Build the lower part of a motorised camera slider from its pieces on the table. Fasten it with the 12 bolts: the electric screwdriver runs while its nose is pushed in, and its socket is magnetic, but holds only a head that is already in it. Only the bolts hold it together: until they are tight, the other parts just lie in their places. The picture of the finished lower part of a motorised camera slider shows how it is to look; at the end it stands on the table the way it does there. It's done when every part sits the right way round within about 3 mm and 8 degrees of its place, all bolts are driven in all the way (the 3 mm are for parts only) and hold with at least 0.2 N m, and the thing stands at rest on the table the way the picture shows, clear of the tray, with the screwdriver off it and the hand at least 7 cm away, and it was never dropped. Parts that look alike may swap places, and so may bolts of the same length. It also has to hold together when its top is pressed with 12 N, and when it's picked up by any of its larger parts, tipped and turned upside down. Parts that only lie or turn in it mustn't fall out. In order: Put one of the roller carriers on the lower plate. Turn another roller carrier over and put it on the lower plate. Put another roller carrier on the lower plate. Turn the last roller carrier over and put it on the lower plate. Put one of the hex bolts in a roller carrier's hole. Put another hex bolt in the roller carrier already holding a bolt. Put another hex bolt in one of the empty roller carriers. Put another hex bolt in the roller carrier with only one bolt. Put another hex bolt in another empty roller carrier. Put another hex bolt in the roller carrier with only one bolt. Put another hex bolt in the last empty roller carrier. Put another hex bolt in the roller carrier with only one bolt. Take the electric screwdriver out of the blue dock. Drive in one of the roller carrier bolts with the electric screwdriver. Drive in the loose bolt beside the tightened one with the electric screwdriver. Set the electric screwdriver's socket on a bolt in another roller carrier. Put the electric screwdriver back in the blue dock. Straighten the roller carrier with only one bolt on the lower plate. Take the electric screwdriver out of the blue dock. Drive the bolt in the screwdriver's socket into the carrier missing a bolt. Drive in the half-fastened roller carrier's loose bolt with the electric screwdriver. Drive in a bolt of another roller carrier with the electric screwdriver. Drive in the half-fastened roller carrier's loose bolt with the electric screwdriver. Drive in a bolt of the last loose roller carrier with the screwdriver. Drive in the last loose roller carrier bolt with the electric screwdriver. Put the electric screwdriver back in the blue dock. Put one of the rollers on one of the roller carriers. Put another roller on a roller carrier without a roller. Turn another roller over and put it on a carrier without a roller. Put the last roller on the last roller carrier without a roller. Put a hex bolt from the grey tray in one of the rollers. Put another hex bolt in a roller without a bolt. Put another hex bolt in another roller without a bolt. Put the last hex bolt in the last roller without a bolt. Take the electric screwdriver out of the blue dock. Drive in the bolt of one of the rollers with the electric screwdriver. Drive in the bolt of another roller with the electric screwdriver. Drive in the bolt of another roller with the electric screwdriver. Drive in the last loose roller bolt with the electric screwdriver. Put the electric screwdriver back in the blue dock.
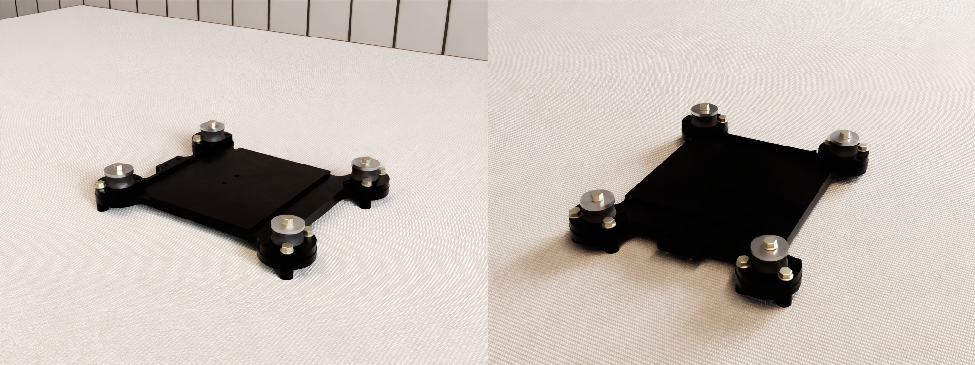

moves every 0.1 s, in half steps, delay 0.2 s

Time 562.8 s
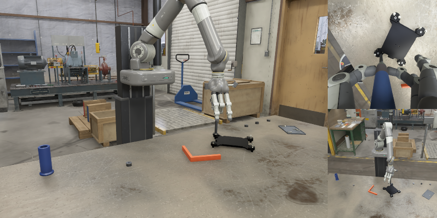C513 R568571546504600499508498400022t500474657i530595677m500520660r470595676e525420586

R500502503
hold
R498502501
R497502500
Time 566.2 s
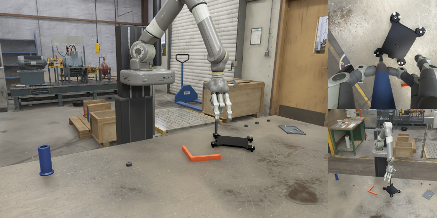C513 R568571546504600499508498400022t500474657i530595677m500520660r470595676e525420586

hold
hold
hold
hold
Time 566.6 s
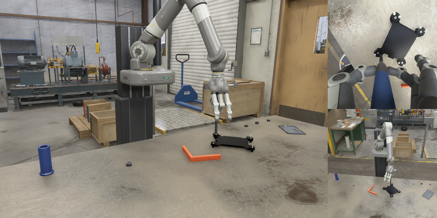C513 R568571546504600499508498400022t500474657i530595677m500520660r470595676e525420586

hold
R499502498
R496500495
hold
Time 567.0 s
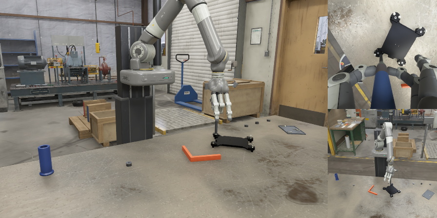C513 R568571546504600499508498400022t500474657i530595677m500520660r470595676e525420586

hold
R502500499
hold
R501500502
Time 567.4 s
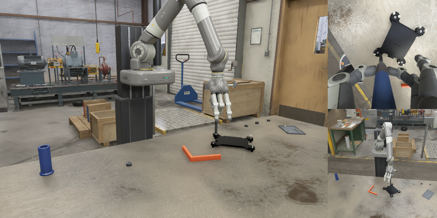C513 R567571545504600499508499400023t500474657i530595677m500520660r470595676e525420585

hold
hold
R498500501
R497500500
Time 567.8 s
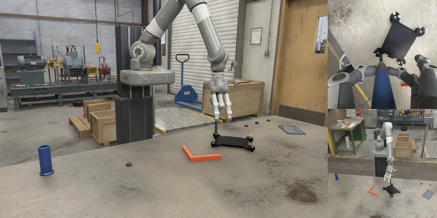C513 R567571545503600499508498400023t500474657i530595677m500520660r470595676e525420586

hold
R496502498
R497500497
R502500499
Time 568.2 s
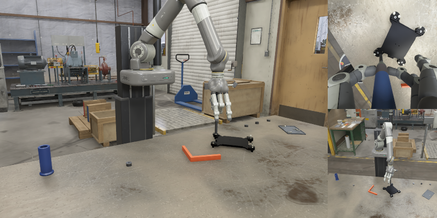C513 R567571545504600498508498400023t500474657i530595677m500520660r470595676e525420586

hold
R501500502
hold
hold
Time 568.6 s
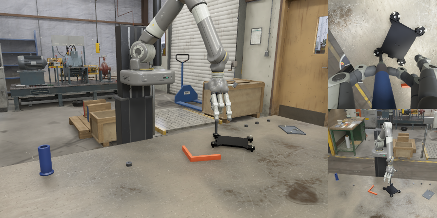C513 R567571545503600499508498400023t500474657i530595677m500520660r470595676e525420585

hold
hold
hold
hold
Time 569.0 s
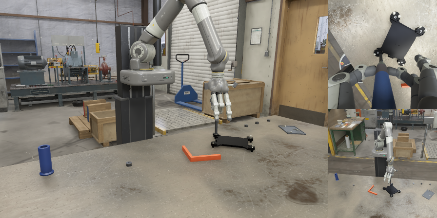C513 R567571545503600498508498400023t500474657i530595677m500520660r470595676e525420586

hold
hold
hold
hold
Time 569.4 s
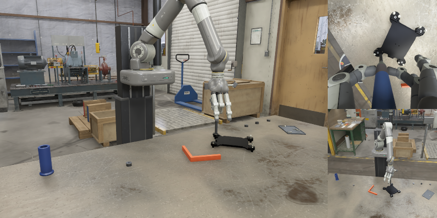C513 R567571545503600498508498400023t500474657i530595677m500520660r470595676e525420586

hold
hold
hold
hold
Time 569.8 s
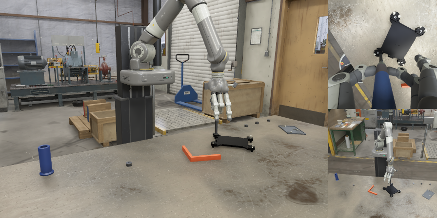C513 R567571545503600498508498400023t500474657i530595677m500520660r470595676e525420586

hold
hold
hold
hold
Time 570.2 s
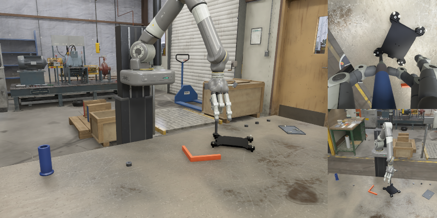C513 R567571545503600498508498400023t500474657i530595677m500520660r470595676e525420586

hold
hold
hold
hold
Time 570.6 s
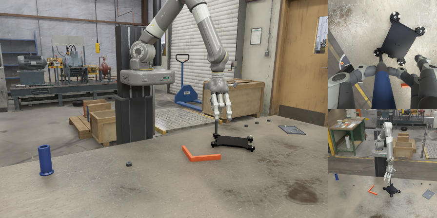C513 R567571545503600498508498400023t500474657i530595677m500520660r470595676e525420586

hold
hold
hold
hold
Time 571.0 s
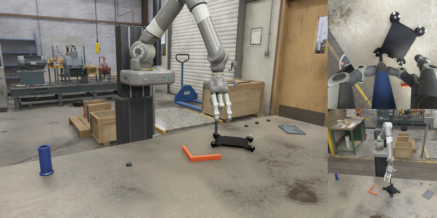C513 R567571545503600498508498400023t500474657i530595677m500520660r470595676e525420586

hold
hold
hold
hold
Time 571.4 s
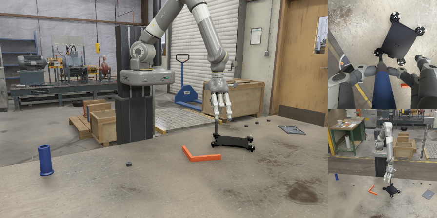C513 R567571545503600499508498400023t500474657i530595677m500520660r470595676e525420586

hold
hold
hold
R499500498
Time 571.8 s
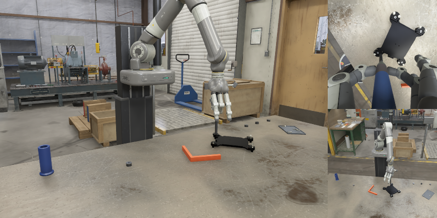C513 R567571545503600498508498400023t500474657i530595677m500520660r470595676e525420586

R496500495
R495500494
hold
R502500499
R503500500
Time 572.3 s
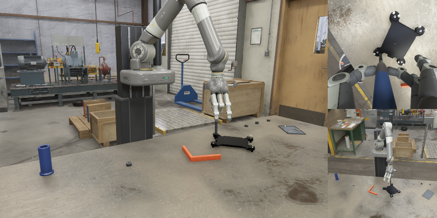C513 R567571545504600499508499400023t500474657i530595677m500520660r470595676e525420585

R501500502
R503500503
R500500503
hold
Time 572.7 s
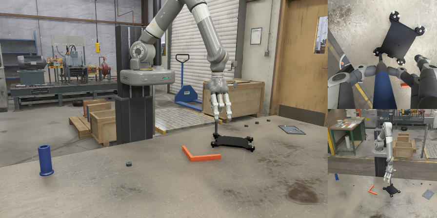C513 R567571545503600499508499400023t500474657i530595677m500520660r470595676e525420585

R497500500
R496500498
hold
R497500497
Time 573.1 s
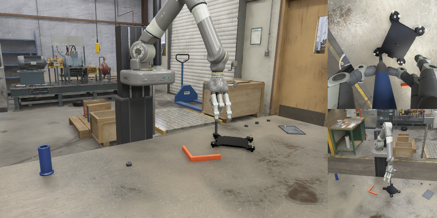C513 R567571545504600498508498400023t500474657i530595677m500520660r470595676e525420585

R499500498
R503500500
hold
hold
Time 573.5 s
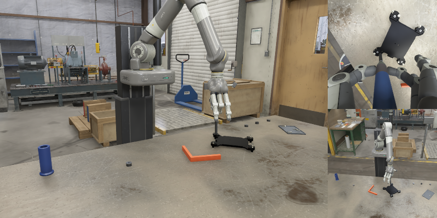C513 R567571545504600499508498400023t500474657i530595677m500520660r470595676e525420585

hold
hold
R500500500
hold
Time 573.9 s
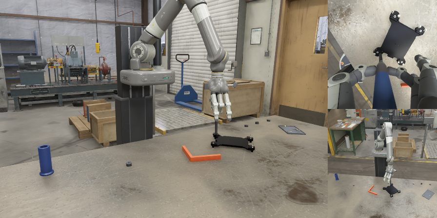C513 R567571545503600499508498400023t500474657i530595677m500520660r470595676e525420585

hold
hold
hold
hold
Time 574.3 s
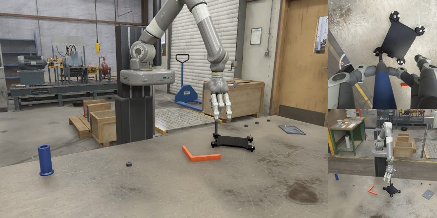C513 R567571545503600499508498400023t500474657i530595677m500520660r470595676e525420585

hold
hold
hold
hold
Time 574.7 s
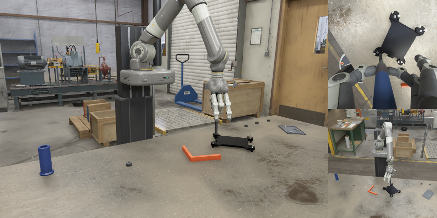C513 R567571545503600499508498400023t500474657i530595677m500520660r470595676e525420585

hold
hold
hold
hold
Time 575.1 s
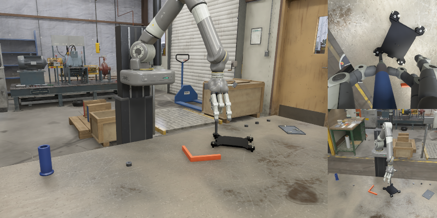C513 R567571545503600499508498400023t500474657i530595677m500520660r470595676e525420585

hold
hold
hold
hold
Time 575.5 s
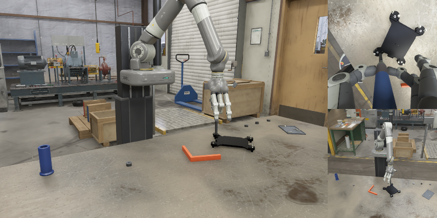C513 R567571545503600499508498400023t500474657i530595677m500520660r470595676e525420585

hold
hold
hold
hold
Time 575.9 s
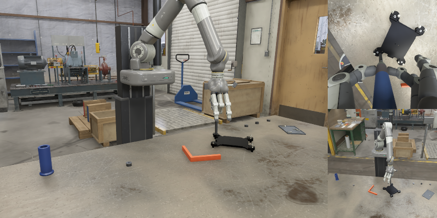C513 R567571545503600499508498400023t500474657i530595677m500520660r470595676e525420585

hold
hold
hold
hold
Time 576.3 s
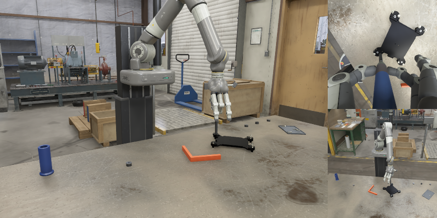C513 R567571545503600499508498400023t500474657i530595677m500520660r470595676e525420585

hold
hold
hold
hold
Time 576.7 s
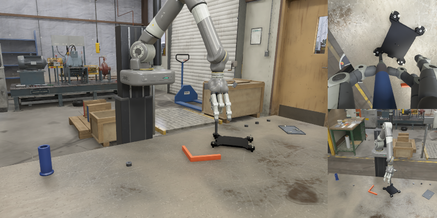C513 R567571545503600499508498400023t500474657i530595677m500520660r470595676e525420585

hold
hold
hold
R499500498
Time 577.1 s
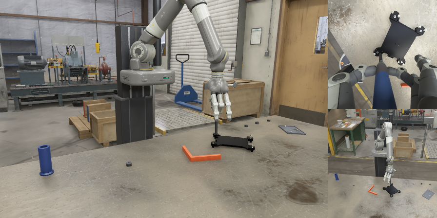C513 R567571545503600499508498400023t500474657i530595677m500520660r470595676e525420585

R495500497
R492500494
hold
R500500497
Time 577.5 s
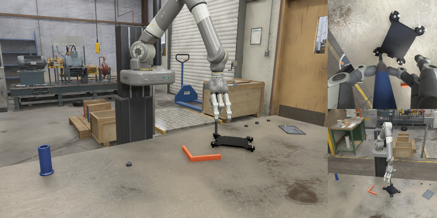C513 R566571545504600499508498400023t500474657i530595677m500520660r470595676e525420585

R503500500
R503500500
R501500502
R500500503
